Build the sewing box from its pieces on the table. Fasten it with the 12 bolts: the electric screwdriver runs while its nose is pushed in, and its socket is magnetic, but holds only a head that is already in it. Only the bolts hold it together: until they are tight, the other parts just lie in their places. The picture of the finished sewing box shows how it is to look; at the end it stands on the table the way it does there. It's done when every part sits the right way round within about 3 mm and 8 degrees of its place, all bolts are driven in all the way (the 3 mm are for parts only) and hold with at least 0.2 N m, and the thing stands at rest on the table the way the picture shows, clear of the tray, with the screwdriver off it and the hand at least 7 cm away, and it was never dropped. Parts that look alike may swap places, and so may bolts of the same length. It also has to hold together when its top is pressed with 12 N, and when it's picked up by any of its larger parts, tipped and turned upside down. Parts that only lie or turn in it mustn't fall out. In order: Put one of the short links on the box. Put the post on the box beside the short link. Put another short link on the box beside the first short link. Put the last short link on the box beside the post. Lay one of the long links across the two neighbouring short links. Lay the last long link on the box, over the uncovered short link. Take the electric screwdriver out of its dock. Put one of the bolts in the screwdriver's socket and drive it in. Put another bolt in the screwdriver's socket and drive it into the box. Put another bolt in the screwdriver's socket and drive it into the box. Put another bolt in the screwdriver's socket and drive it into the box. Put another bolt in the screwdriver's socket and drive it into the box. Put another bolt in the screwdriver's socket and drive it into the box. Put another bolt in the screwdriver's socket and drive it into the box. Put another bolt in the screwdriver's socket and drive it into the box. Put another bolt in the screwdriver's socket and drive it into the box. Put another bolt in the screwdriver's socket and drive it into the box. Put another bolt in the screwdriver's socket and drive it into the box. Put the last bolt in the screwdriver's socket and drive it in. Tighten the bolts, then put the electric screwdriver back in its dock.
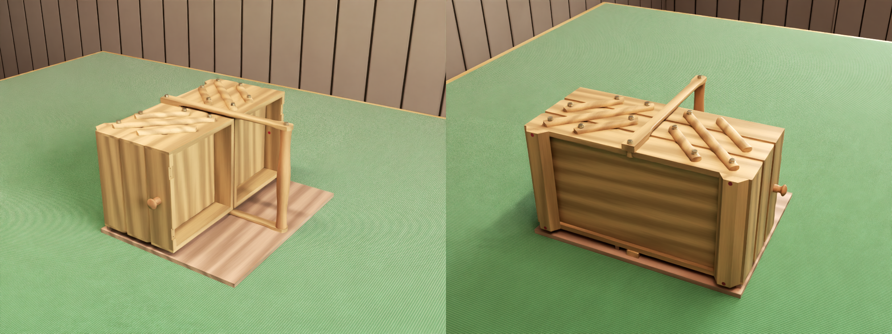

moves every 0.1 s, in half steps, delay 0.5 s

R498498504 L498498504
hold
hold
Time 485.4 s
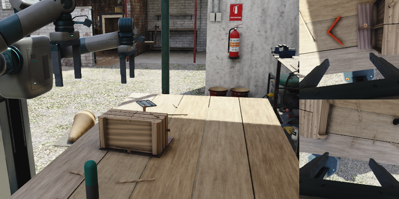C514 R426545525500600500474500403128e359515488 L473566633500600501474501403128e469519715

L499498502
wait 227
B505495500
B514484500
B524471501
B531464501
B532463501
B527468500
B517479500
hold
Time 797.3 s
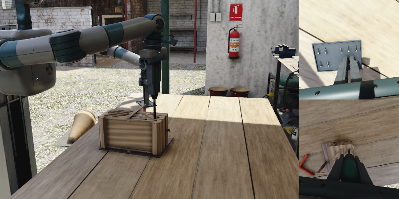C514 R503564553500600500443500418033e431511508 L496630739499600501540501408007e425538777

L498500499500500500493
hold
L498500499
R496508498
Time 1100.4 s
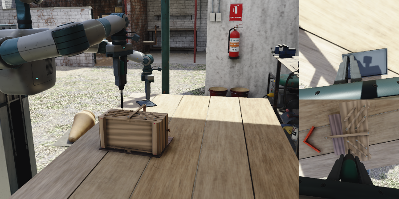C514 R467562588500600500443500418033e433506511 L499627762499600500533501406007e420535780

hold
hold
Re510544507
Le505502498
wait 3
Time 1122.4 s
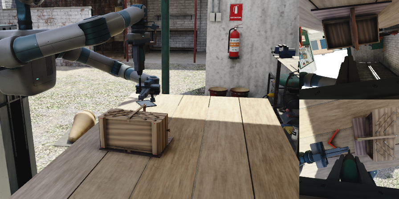C514 R488553623500600500443500418033e446501550 L488587622473507404596501473002e448569748

hold
hold
hold
hold
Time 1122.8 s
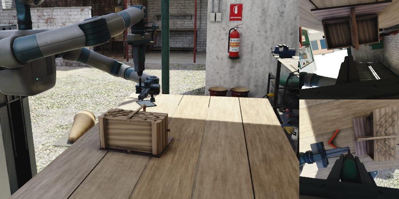C514 R488553623500600500443500418033e447501550 L488587622473507404596501473002e448569748

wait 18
R498498499
R498502499
R496508500
R496512500
R496514498
R496512498
R497510496
R497506496
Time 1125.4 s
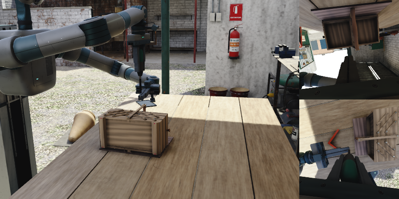C514 R488554623500600500443500418033e447502550 L488587622473507404596501473002e448569748

R499502497
R500502500
R497500501
hold
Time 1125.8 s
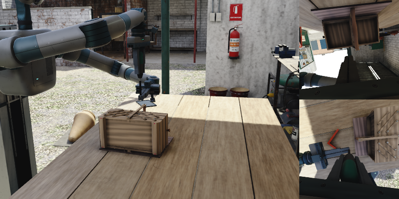C514 R488557623500600500443500418033e447503549 L488587622473507404596501473002e448569748

R496500500
R494500499
R496498498
R496492498
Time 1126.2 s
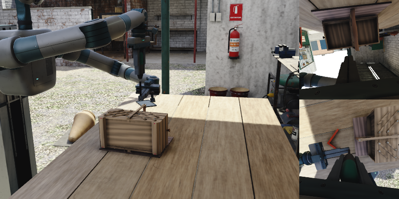C514 R488557623500600500443500418033e447504550 L488588622473508404596501473002e448569748

R498486499 L498494499
R498486499
R496488498
R496490498
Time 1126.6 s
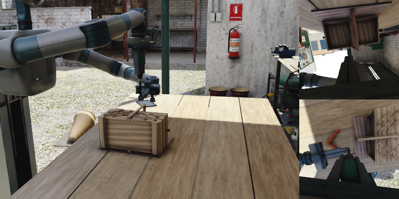C514 R488557623501600500443500418033e447503550 L488587622473508404596501473002e448569748

hold
hold
hold
hold
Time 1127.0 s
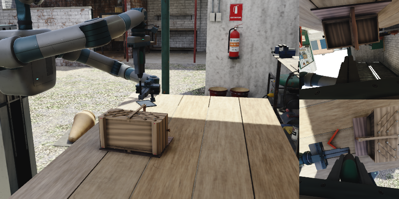C514 R488556623500600500443500418033e447503550 L488587622473507404596501473002e448569748

hold
hold
hold
hold
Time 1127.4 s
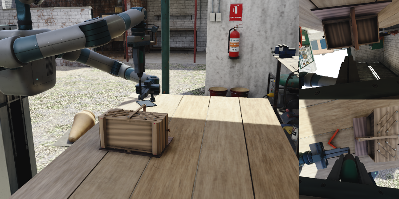C514 R488555623500600500443500418033e447502550 L488587622473507404596501473002e448569748

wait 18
R496502498
R496508498
R499512497
R499510497
R498506499
R497504501 L496494498498500499500
R496504500
hold
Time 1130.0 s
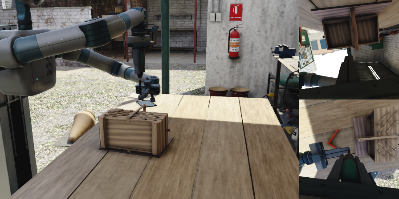C514 R488556623501600500443500418033e447503550 L488587622473507404596501473002e448569748

R495502496
hold
R497500496
R499496497
